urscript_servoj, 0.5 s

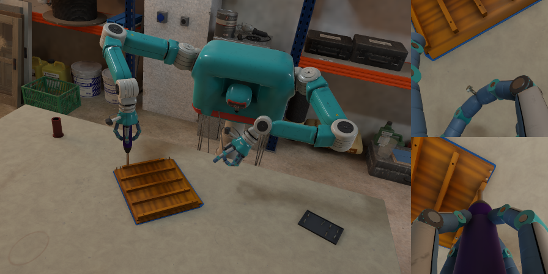R joints 90 85 -98 111 -81 69 21, 419 -388 160, 1 1 -100, -94 -34 -1, 29, tips 0 -20 122, 21 0 122, 0 22 122, -21 0 122. L joints 67 42 -76 123 -128 56 -25, 376 5 116, 24 -54 -80, -63 -72 29, 0, tips 0 5 111, 76 0 122, 0 -6 111, -75 0 122. Torso joints 421. Base. Camera 1486 69 915, -84 -12 -53, -21 97 12
servoj([1.5713, 1.4897, -1.7168, 1.9433, -1.4165, 1.1992, 0.3591]) # right
rq_move(197) # right
set_thumb([0.000, -0.020, 0.122]) # right
set_index([0.021, 0.000, 0.122]) # right
set_middle([0.000, 0.022, 0.122]) # right
set_ring([-0.021, 0.000, 0.122]) # right
servoj([1.1760, 0.7268, -1.3235, 2.1552, -2.2383, 0.9822, -0.4395]) # left
rq_move(255) # left
set_thumb([0.000, 0.005, 0.111]) # left
set_index([0.076, 0.000, 0.122]) # left
set_middle([0.000, -0.006, 0.111]) # left
set_ring([-0.075, 0.000, 0.122]) # left
set_torso([0.421])
set_base([0.000, 0.000, 0.0000])

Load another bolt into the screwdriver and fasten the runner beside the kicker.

servoj([1.5914, 1.4859, -1.7533, 1.9410, -1.4110, 1.1824, 0.3561]) # right
rq_move(226) # right
set_thumb([0.001, 0.004, 0.108]) # right
set_index([-0.013, -0.005, 0.099]) # right
set_middle([0.005, -0.007, 0.104]) # right
set_ring([0.010, -0.005, 0.102]) # right
servoj([1.1760, 0.6213, -1.4965, 2.2368, -2.5603, 0.9794, -0.6226]) # left
set_thumb([0.000, 0.001, 0.108]) # left
set_middle([0.000, 0.001, 0.106]) # left
set_torso([0.420])
set_base([0.000, 0.000, 0.0001])
